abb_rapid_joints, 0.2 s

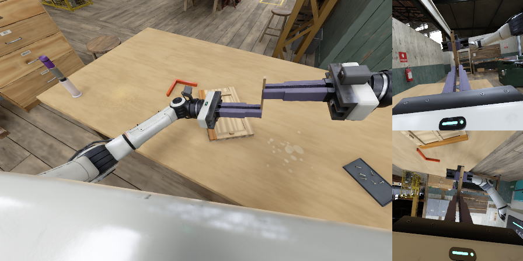R joints 80 77 -85 114 -24 44 103, 433 -129 298, 16 95 -28, -99 17 0, 9. L joints 35 14 -48 75 142 -61 83, 433 -128 225, -17 -95 28, -98 17 0, 9. Torso joints 339. Base. Camera 140 10 535, 54 8 -84, 14 -99 0
T_ROB_R: MoveAbsJ [80.3,76.5,-85.1,113.7,-24.0,44.2,102.8], vmax, fine, tool0;
T_ROB_R: g_MoveTo 8.7;
T_ROB_L: MoveAbsJ [35.4,13.6,-48.3,74.9,141.9,-61.0,82.7], vmax, fine, tool0;
T_ROB_L: g_MoveTo 9.0;
Set_torso [338.7];
Set_base [0.0,0.0,0.0];

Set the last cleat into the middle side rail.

T_ROB_R: g_MoveTo 0.5;
T_ROB_L: MoveAbsJ [35.4,13.6,-48.3,74.9,141.8,-61.0,82.7], vmax, fine, tool0;
T_ROB_L: g_MoveTo 26.0;
